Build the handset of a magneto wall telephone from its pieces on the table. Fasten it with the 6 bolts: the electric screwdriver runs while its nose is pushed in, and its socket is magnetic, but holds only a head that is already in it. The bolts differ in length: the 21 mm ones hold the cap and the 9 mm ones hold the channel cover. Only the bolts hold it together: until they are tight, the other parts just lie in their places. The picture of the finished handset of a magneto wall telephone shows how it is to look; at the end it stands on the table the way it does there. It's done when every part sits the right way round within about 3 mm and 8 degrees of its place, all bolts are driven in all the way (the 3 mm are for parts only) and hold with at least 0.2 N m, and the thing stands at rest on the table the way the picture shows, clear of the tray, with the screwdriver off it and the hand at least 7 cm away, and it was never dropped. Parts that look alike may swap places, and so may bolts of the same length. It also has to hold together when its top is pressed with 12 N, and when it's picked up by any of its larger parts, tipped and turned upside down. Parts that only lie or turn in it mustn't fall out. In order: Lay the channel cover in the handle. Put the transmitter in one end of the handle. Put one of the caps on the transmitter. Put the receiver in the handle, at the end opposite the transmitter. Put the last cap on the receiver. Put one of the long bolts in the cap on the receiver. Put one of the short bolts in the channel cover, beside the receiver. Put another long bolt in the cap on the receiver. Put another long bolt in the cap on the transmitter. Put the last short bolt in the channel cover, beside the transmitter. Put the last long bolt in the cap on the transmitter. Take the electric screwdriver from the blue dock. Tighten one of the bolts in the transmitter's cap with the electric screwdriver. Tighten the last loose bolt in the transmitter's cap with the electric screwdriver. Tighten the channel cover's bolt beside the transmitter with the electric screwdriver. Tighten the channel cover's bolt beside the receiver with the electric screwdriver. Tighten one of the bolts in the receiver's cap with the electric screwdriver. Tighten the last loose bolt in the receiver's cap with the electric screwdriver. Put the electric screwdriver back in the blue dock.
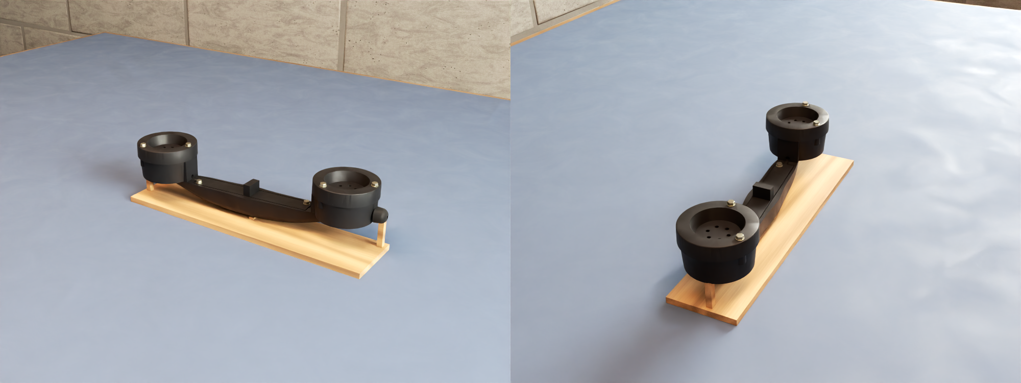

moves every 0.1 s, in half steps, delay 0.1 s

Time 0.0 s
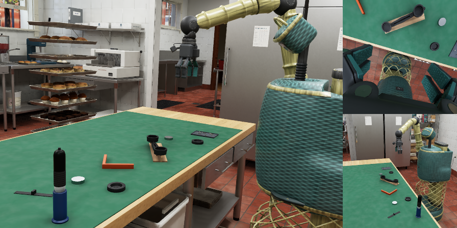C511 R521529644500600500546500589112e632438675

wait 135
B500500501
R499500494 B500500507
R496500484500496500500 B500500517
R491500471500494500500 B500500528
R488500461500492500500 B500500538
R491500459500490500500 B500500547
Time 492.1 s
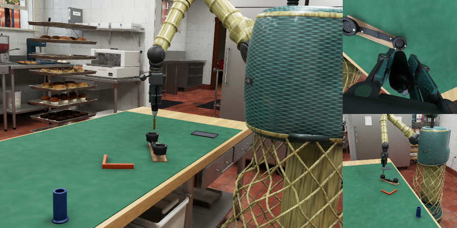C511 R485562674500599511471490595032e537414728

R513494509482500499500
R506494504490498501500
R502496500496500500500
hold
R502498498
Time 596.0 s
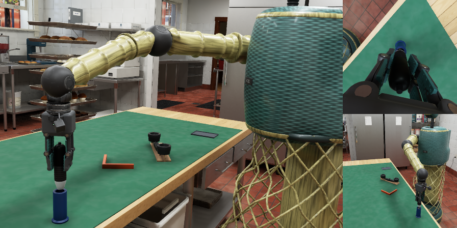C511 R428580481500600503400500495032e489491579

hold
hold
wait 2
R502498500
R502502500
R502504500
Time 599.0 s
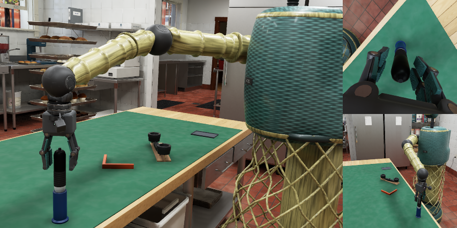C511 R429576481500600502400500495061e489488579

R498434500500500500515
R500428500
R502434500e501468508
R500450500500500500504
R500470500
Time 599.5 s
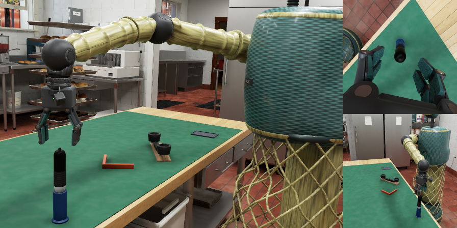C511 R429560481499600502400499495081e489478581

R500486500
hold
R500500500
hold
hold
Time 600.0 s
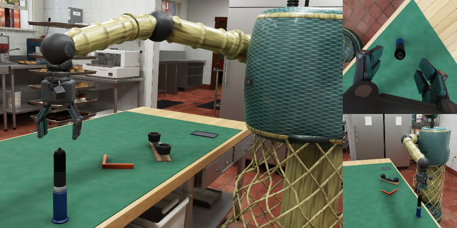C511 R428558481499600502400500495080e489477581

hold
hold
hold
hold
hold
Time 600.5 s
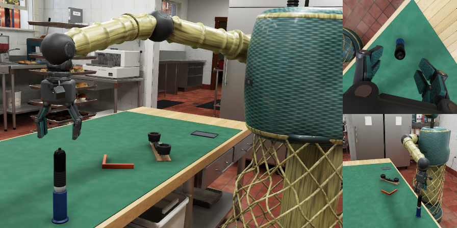C511 R428558481499600502400499495080e489477581

done
